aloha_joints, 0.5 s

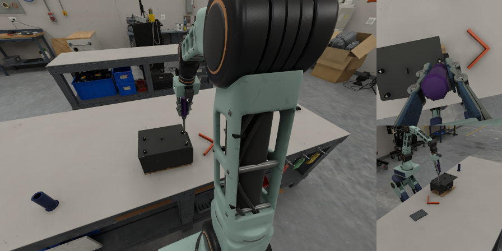R joints 4 12 -4 99 4 54 -9, 545 -55 302, 26 1 -97, 0 -100 -1, 27. Torso joints 305. Base. Camera 0 108 691, 72 -25 -65, -32 -95 0
[0.065, 0.204, -0.071, 1.732, 0.067, 0.944, -0.166, 0.20, 0.305, 0.000, 0.000, 0.000]

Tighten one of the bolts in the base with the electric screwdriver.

[0.066, 0.199, -0.070, 1.752, 0.068, 0.929, -0.167, 0.00, 0.305, 0.000, 0.000, 0.000]
